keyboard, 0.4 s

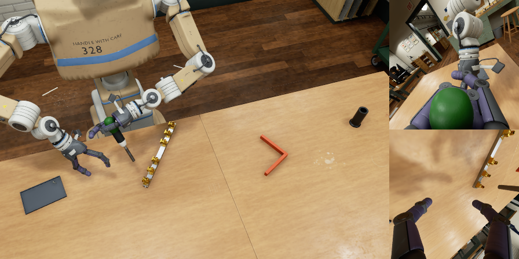R -339 1044 583, 56 81 -17, 83 -56 6, 81, tips 0 -53 146, 0 45 145. L -333 896 620, -80 12 -58, -45 52 73, 0, tips 0 2 139, 0 18 62. Base. Camera 1131, 1 81 59, 100 -1 0

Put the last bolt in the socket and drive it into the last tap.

R> a46 f8 s2 k15 q32 j14 x29 thumb 0 10 -7 index 0 -14 -11 L> a46 f32 w62 k12 e10 l13
